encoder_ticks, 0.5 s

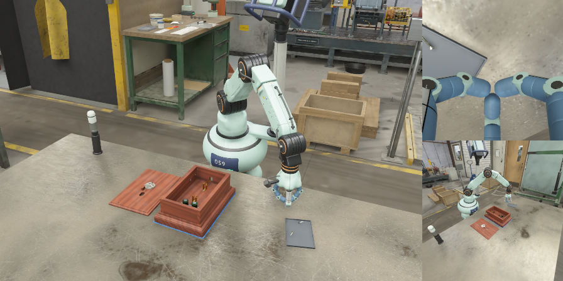R joints -42 36 85 -5 52 -152, 388 386 70, -6 3 -100, -96 -28 5, 7, tips 0 -11 132, 10 5 132, -10 5 133. Torso joints 180. Base. Camera 1558 566 907, -82 -34 -45, -39 92 2
1572,2455,3015,1996,2644,321,7,0,-11,132,10,5,132,-10,5,133,180,0,0,2048

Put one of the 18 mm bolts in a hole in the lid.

1536,2556,2880,2001,2676,249,7,0,-12,133,10,6,132,-10,6,133,180,0,0,2048
